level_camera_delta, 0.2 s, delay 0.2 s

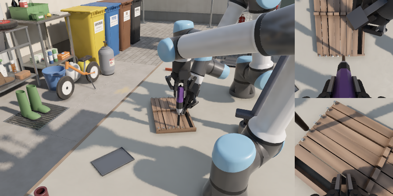R 169 641 1080, -35 90 -26, -61 0 79, 9. L 134 483 958, 0 100 0, 100 0 7, 27. Camera 1454, -1 47 88, 100 2 0

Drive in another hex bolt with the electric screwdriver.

R500508499500500499501 L499500500500500500490
